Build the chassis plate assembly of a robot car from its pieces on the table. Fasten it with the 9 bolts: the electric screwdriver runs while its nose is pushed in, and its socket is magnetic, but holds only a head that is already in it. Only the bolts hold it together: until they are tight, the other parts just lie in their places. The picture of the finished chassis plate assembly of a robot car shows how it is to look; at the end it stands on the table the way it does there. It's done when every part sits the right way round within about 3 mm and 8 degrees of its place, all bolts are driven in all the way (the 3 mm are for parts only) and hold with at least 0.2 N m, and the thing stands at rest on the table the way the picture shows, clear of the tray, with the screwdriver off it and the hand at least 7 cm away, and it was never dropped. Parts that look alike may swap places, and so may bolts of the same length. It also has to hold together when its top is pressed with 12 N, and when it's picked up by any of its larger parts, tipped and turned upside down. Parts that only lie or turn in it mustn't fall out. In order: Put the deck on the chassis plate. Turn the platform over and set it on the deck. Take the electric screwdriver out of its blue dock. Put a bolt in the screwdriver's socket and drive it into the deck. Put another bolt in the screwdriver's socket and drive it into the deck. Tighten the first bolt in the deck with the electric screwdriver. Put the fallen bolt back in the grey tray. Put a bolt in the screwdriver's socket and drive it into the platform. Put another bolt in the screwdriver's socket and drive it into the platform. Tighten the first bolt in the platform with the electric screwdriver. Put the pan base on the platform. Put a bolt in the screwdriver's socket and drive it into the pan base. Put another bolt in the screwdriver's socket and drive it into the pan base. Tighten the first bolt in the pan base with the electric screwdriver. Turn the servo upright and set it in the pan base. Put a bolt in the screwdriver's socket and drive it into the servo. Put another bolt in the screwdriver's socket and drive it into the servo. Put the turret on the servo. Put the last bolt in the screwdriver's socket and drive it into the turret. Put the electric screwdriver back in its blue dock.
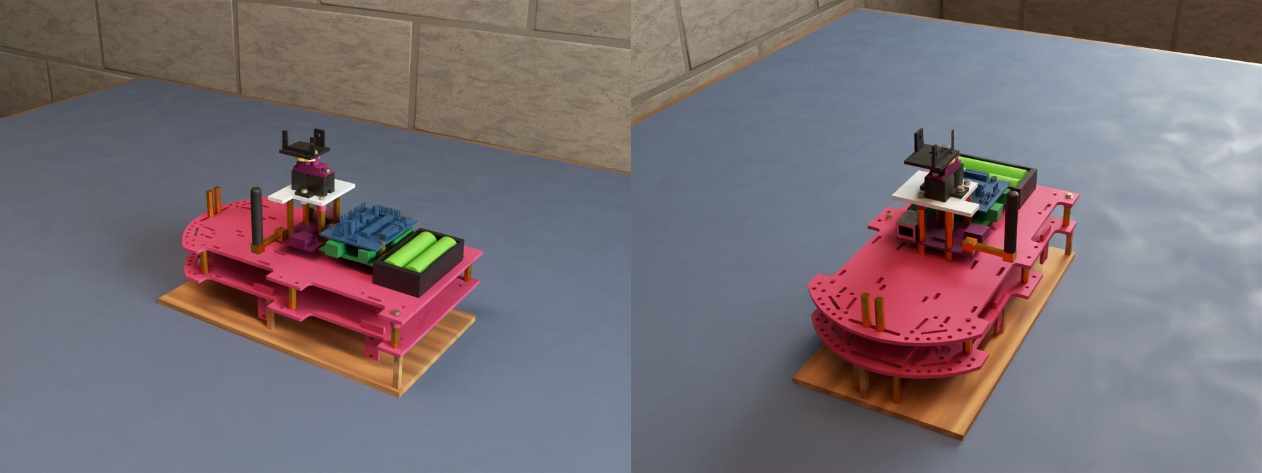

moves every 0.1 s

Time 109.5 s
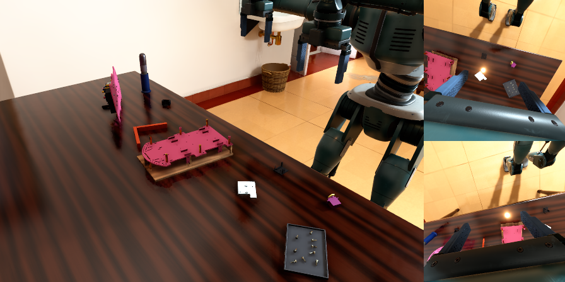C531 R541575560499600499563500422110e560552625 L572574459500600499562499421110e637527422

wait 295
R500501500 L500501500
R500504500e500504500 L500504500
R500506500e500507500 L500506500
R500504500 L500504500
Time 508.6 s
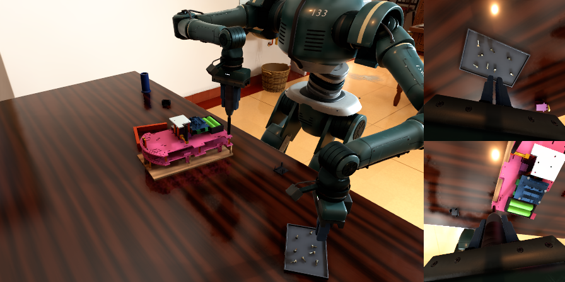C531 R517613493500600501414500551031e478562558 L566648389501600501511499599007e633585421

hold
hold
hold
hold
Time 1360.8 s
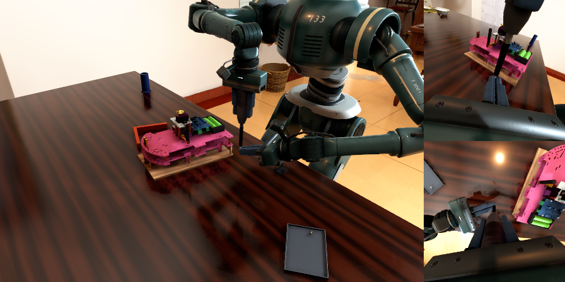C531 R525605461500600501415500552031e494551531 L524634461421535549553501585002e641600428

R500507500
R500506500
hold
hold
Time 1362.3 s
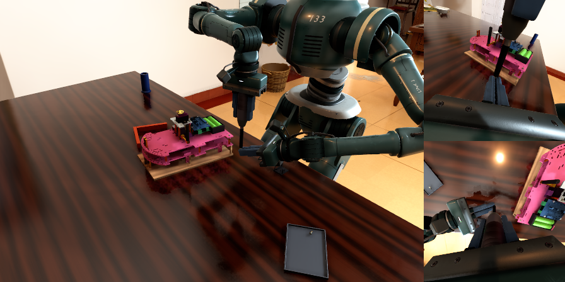C531 R525606461500600501415500552031e494552531 L524635461421536549553501585002e641600428

hold
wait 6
R500502500
R500499501
hold
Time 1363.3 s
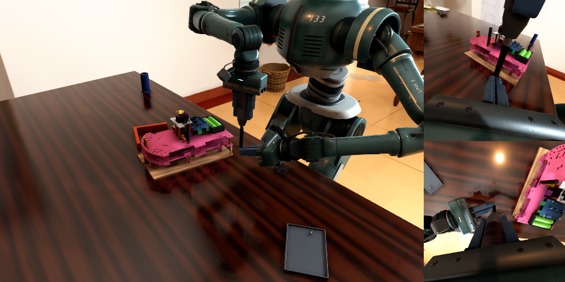C531 R525605461500600501415500552031e494551531 L524634461421536549553501585002e641600428

R500501500
hold
hold
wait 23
R500503500
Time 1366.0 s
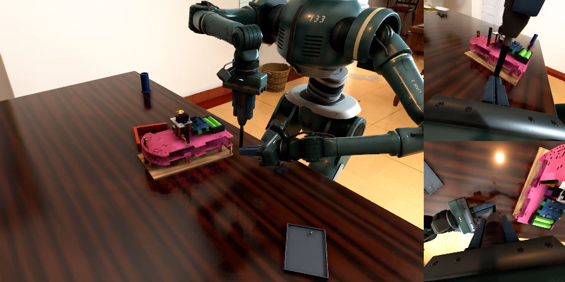C531 R525605461500600501415500552031e494551531 L524634461421536549553501585002e641600428

R500504500
hold
R500504500
hold
R500504500
R500504500
hold
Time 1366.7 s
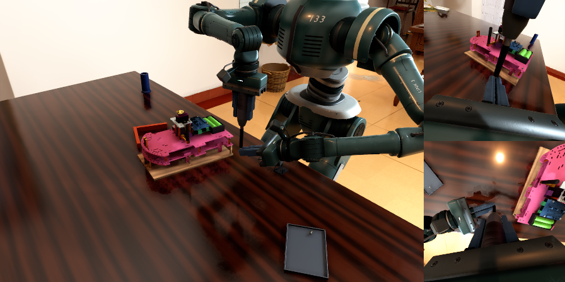C531 R525606461501600501415500552031e494552531 L524634461421536549553501585002e641600428

R500504500
hold
R500505500
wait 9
R500503501
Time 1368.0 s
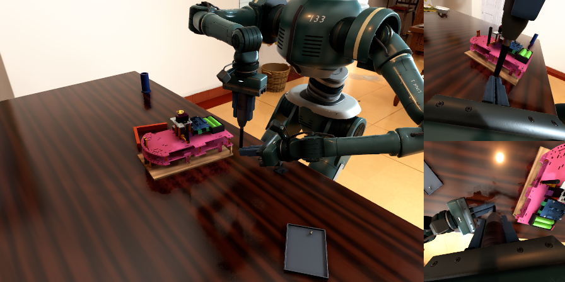C531 R525606461501600501415500552031e494552531 L524634461421536549553501585002e641600428

R500500501
R500499500
R500500500
hold
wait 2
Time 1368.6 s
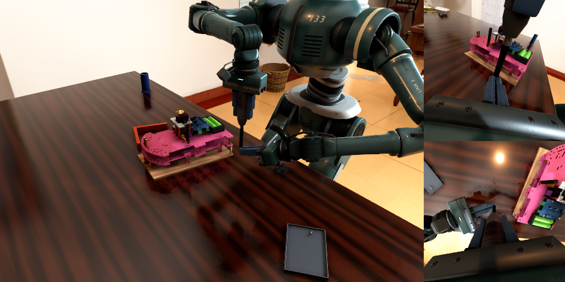C531 R525605461500600501415500552031e494551531 L524634461421536549553501585002e641600428

hold
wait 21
R500501500
R500497500
R500492501
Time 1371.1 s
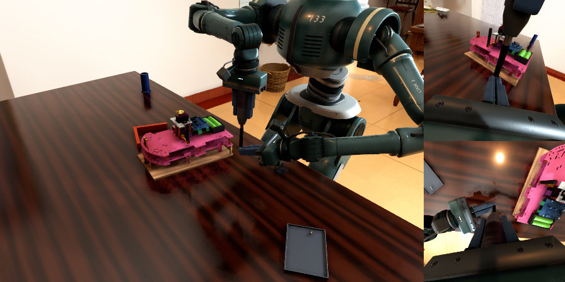C531 R525604461500600501415500552031e494551531 L524634461420535549553501585002e641600428

R501490500
R501491500
R500494500
hold
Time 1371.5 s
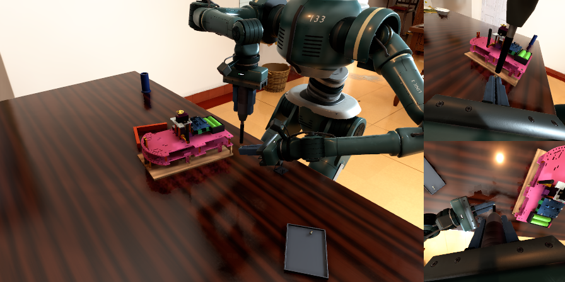C531 R525602461500600501415500552031e494550531 L524634461420535549553501585002e641600428

hold
L500501500
hold
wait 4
L500500501502501503500
